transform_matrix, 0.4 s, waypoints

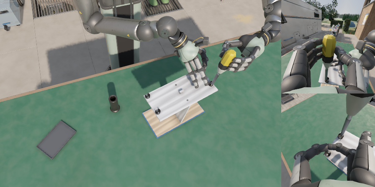R 498 185 996, 51 61 -61, 77 -64 1, 0, tips 0 -8 128, 23 91 139, 0 4 129, -23 89 140. L 563 195 1119, 26 -96 1, -96 -26 -1, 26, tips 0 24 144, 23 -20 146, 0 -20 146, -23 -20 147. Base. Camera 863 -233 1634, -46 18 -87, 33 94 2
right matrix: 0.385 0.769 0.510 0.498 0.470 -0.639 0.608 0.185 0.794 0.005 -0.608 0.996; gripper: 0.000; thumb: 0.000 -0.008 0.128; index: 0.023 0.091 0.139; middle: 0.000 0.004 0.129; ring: -0.023 0.089 0.140
left matrix: -0.010 -0.965 0.263 0.563 0.006 -0.263 -0.965 0.195 1.000 -0.008 0.009 1.119; gripper: 0.026; thumb: 0.000 0.024 0.144; index: 0.023 -0.020 0.146; middle: 0.000 -0.020 0.146; ring: -0.023 -0.020 0.147
base: 0.000 0.000 0.000

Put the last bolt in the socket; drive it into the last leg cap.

right matrix: 0.385 0.769 0.510 0.498 0.471 -0.639 0.608 0.185 0.794 0.006 -0.608 0.996; thumb: 0.000 -0.007 0.127; index: 0.023 0.094 0.136; middle: 0.000 0.002 0.128; ring: -0.023 0.094 0.136
left matrix: -0.011 -0.965 0.262 0.563 0.007 -0.263 -0.965 0.196 1.000 -0.009 0.010 1.118; gripper: 0.011; thumb: 0.000 0.000 0.135; index: 0.023 -0.007 0.142; middle: 0.000 -0.007 0.142; ring: -0.023 -0.005 0.142
